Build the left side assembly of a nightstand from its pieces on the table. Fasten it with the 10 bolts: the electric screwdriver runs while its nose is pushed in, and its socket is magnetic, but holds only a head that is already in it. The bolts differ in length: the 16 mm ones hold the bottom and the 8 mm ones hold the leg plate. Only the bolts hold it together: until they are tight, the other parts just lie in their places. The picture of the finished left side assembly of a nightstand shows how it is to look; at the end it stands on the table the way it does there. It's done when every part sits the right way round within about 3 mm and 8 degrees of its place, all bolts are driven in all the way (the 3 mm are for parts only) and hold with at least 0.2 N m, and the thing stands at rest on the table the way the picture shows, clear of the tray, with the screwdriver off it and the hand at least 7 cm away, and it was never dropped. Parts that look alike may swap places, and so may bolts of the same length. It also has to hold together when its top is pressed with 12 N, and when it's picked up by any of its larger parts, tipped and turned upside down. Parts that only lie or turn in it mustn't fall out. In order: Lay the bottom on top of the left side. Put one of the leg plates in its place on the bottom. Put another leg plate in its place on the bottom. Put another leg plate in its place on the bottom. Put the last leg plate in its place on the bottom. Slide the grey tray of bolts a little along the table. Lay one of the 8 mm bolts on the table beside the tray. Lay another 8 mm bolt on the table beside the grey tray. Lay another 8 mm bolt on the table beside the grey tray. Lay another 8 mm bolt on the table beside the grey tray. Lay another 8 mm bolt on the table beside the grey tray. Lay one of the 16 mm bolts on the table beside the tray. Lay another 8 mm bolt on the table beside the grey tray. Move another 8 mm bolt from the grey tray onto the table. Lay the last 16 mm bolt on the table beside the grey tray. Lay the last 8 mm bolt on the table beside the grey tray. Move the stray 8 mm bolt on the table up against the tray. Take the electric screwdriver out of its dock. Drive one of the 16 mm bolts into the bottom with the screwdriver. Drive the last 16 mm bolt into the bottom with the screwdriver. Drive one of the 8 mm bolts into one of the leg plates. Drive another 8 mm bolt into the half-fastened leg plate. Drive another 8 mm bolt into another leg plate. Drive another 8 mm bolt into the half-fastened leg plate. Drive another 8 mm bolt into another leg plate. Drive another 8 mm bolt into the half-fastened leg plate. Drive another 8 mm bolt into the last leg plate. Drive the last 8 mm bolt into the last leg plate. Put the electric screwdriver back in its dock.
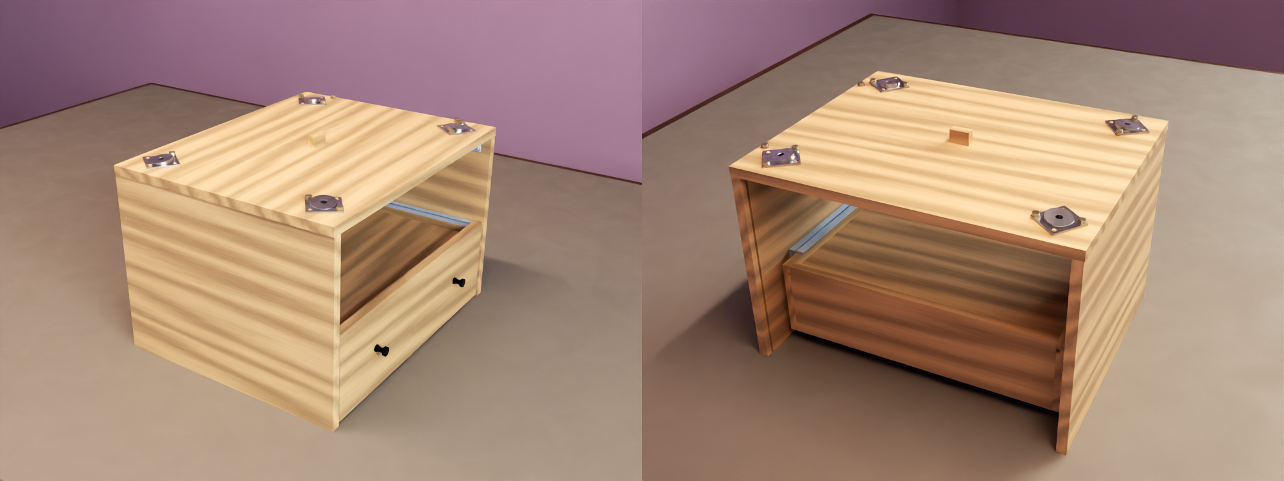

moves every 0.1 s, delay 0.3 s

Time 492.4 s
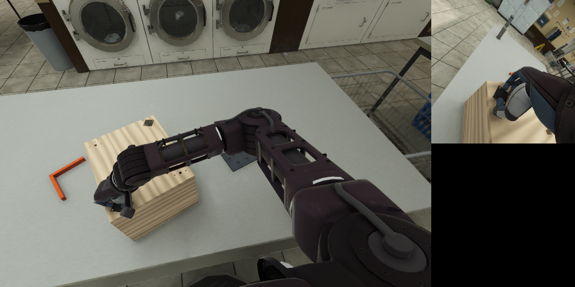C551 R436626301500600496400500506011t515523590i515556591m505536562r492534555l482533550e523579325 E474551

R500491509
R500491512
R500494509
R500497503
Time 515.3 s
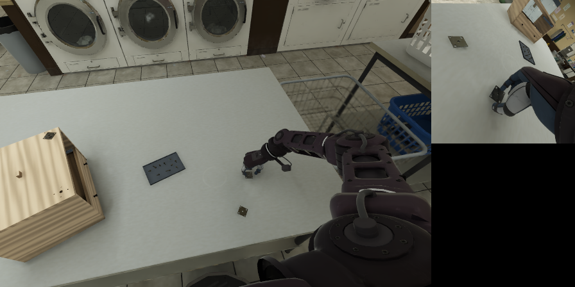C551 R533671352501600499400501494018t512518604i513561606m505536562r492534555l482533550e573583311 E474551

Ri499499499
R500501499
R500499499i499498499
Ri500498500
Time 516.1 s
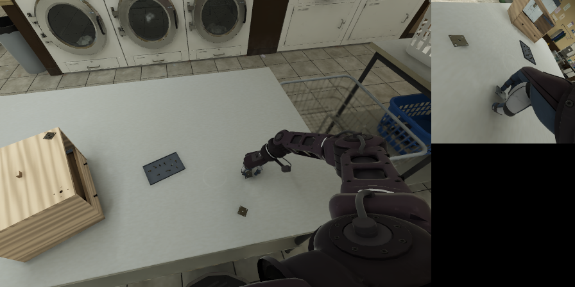C551 R533672352501600499400501494018t512518604i512561605m505536562r492534555l482533550e573584311 E474551

hold
Ri500500501
R498500499500500501500t501505500i501496500m500500499r500500499
Rt501507499i501493499m500500497r500500497l500500498
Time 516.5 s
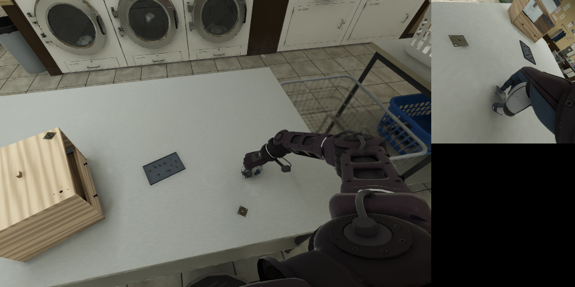C551 R533672352501600499400501494018t512518604i512561605m505536562r492534555l482533550e573584311 E474551

R497500499t501507499
R497499499t500506499i500494499m500500497r500500498
R497499499t500505499i501494499m500500497r500500498l501500498
Rr500500498
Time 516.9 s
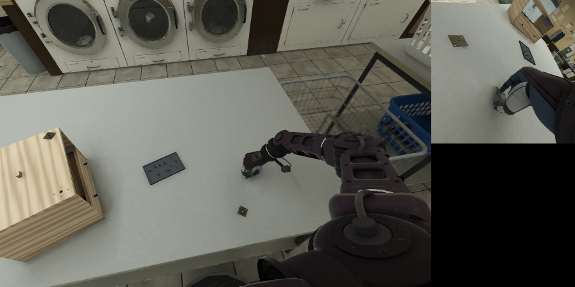C551 R533672352500600499400500494011t513523604i513557605m505536560r492534554l482533549e573584311 E474551

R498500499t500503500m500500498r500500498l500500498
R497500499t500502500i500497500m500501498r500501498
Rt500502500l500501499
R498499499t500503500i500497500
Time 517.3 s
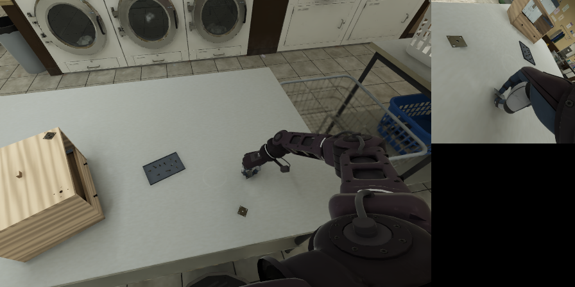C551 R532672352500600499400500494003t513528603i514552604m505536557r492534551l483533546e573584311 E474551

R498499499i500497499l500501499
R498499499t500503499i500497499
R498499499t500504499i500495499r500500499
R498499499t500505499m500500499l500501499
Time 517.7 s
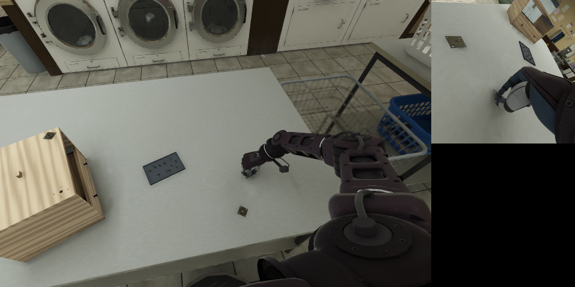C551 R531672352500600499400500494000t513531603i514549604m505537555r492535550l482534545e572584311 E474551

R498500499r500501498
R498500499t500505499i501495499m500501498l500501499
R497499499i501494498l500500499
R497499499
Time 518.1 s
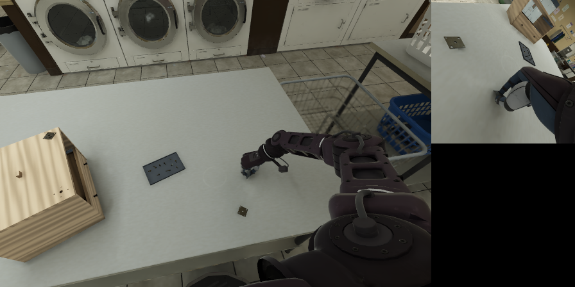C551 R531672352500600499400500494000t513533603i514547604m505537554r492535549l482535544e572584311 E474551

R497500499t500505498i501494498
hold
hold
hold
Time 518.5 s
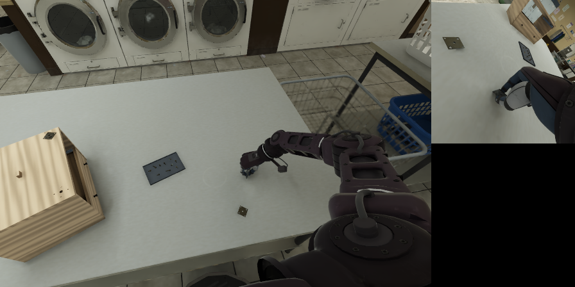C551 R530672352500600499400500494000t513533603i514546604m505538553r492536547l482535543e572584311 E474551

hold
hold
hold
hold
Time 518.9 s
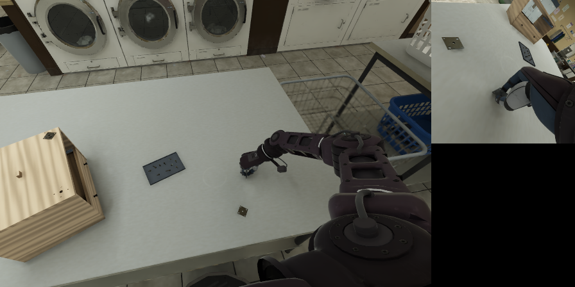C551 R529672352500600499400500494000t513533603i514546604m505538553r492536547l482535543e572584311 E474551

hold
Rt501505499
R499499499
R499497500500500498500
R500497500501500495500
R501498500501500489500i501494498
R502499499501500485500
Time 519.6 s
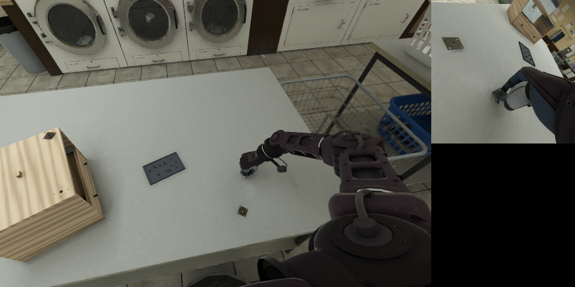C551 R529672352500600499400500494000t513533603i514546604m505538553r492536547l482535543e572584311 E474551

R502499499501500483500
R502500499501500483500t501506498
R502500500501500482500
R502500500501500482500i501493498
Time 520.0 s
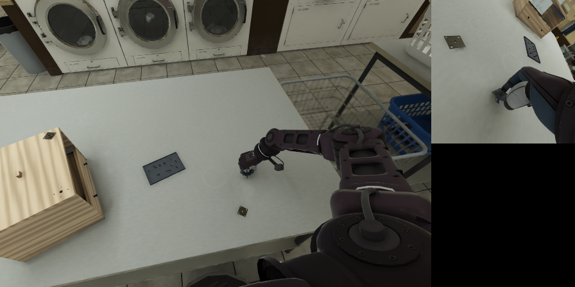C551 R530671352514599500401514494000t513534603i514546604m505538553r492536547l482535543e572580314 E474551

R502500500501500483500e482491513
R502501500501500484500
R501502500501500488500
R501502500500500493500i501493497
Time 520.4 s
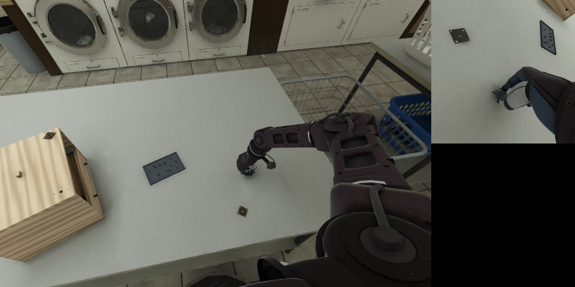C551 R533671352538592502408538495000t514534603i514546604m505538553r492536547l482535543e567576318 E474551

R501501499500500497500
hold
hold
hold
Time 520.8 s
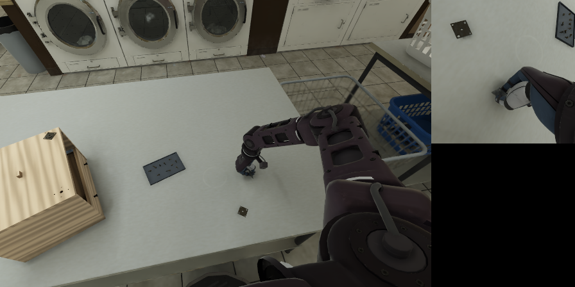C551 R534672352553584502416553495000t514534603i514546605m505538553r492536547l482535543e561574322 E474551

hold
Ri501494498
R499501499t500503499i500497499
R497501498t500499500i500501500
R494501498t500498500i500502500
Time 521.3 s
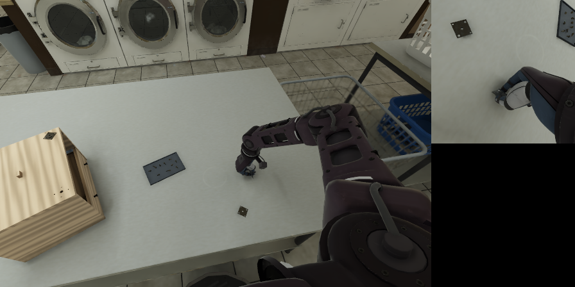C551 R534672352554584503416554495000t514533603i514546604m505538553r492536547l482535543e561574322 E474551

R490500498i500503500
R487498498
R486495498t500496500i499506501
R489489499t500488500i499514501m500501503r500499504l500499503
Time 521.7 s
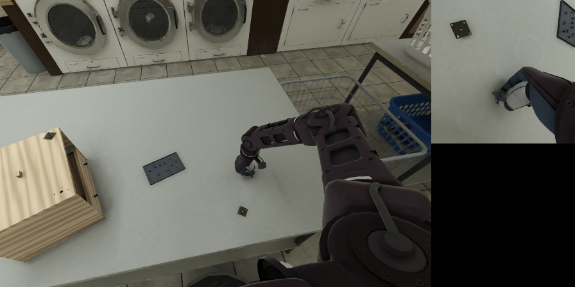C551 R533672352554584503416554495000t513531604i514546604m505538553r492536547l482535543e560575322 E474551

R493482499t500489501i499512501m500499506r500499503
R497484499t499492501m500498507r500497504l500498505
R498491499m500498506r500498503l500499503
Rr500499503l500499503
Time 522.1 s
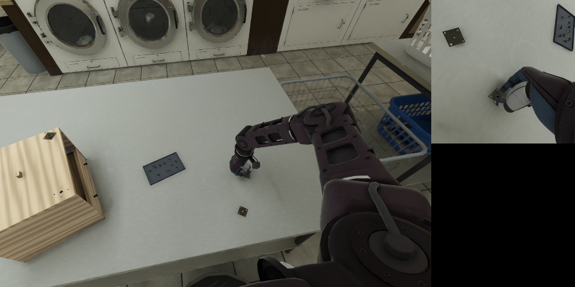C551 R528670352554584503416554495006t513526604i514553605m505538553r492536548l482535544e558574323 E474551

Rm500500502r500501503
hold
hold
hold
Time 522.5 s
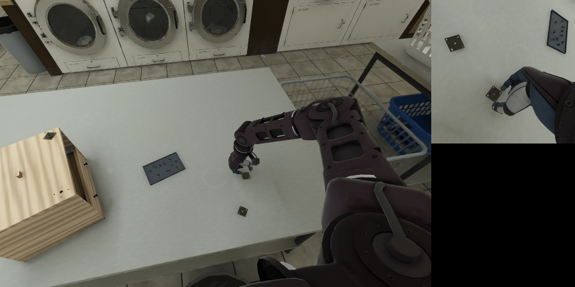C551 R527666352554584503416554495017t512518605i513561605m505536561r492533553l482533548e560571323 E474551

Rt500495500i499506501l501500501
Rt500486501i499515501
Rt500477500i500523500
Rt501477498i501521498
hold
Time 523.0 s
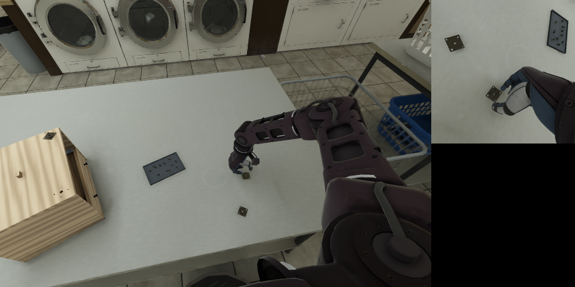C551 R527666352554584503416554495019t512517605i513562606m505536562r492534555l482532550e560571323 E474551

Rt500493498
Ri500502499
hold
hold
